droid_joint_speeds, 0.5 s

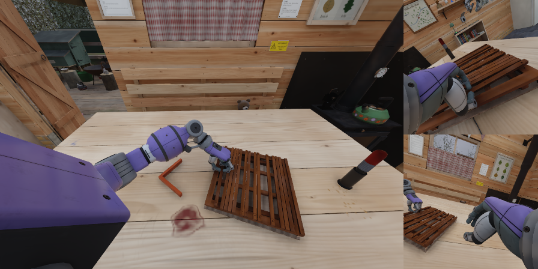R joints 121 95 -99 116 137 -27 -34, 471 -273 231, 20 52 -83, 82 37 43, 22, tips 15 28 124, 23 65 125, 7 65 125, -10 40 66. L joints 56 44 -24 87 92 -73 -55, 502 203 35, -5 -23 -97, -38 90 -19, 0, tips 19 -36 106, 19 -57 107, 7 -45 63, -10 -43 55. Torso joints 384. Base. Head 38 38. Camera 169 53 515, 62 49 -62, 62 -79 0

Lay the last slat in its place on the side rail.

[0.00, 0.00, 0.00, 0.00, 0.00, 0.00, 0.00, 0.77, 0.000, 0.000, 0.000, 0.000, 0.000, 0.000, 0.000, 0.000, 0.000, 0.000, 0.000, 0.000, 0.01, 0.01, 0.00, 0.02, 0.00, -0.01, 0.02, 1.00, 0.000, 0.000, 0.000, 0.000, 0.000, 0.000, 0.000, 0.000, 0.000, 0.000, 0.000, 0.000, 0.000, 0.000, 0.000, 0.000, 0.00, 0.00]
